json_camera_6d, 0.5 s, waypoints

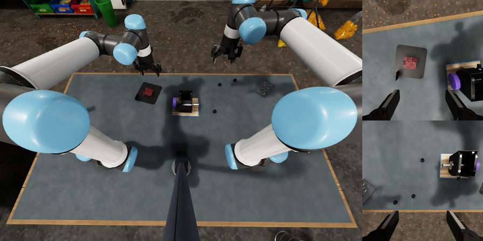R 226 -320 759, 0 43 90, -100 -1 0, 85. L -178 -265 810, 1 43 90, 99 14 -8, 82. Camera 842, 0 -43 -90
{"right": {"position": [0.226, -0.320, 0.759], "rotation": [-0.009, 0.903, -0.429, -1.000, -0.008, 0.003], "gripper": 0.085}, "left": {"position": [-0.178, -0.265, 0.810], "rotation": [0.162, -0.893, 0.419, 0.987, 0.142, -0.079], "gripper": 0.082}}

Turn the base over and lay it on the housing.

{"right": {"position": [0.226, -0.320, 0.759], "rotation": [-0.009, 0.903, -0.429, -1.000, -0.007, 0.004], "gripper": 0.085}, "left": {"position": [-0.223, -0.242, 0.916], "rotation": [0.263, -0.874, 0.410, 0.965, 0.236, -0.116], "gripper": 0.078}}
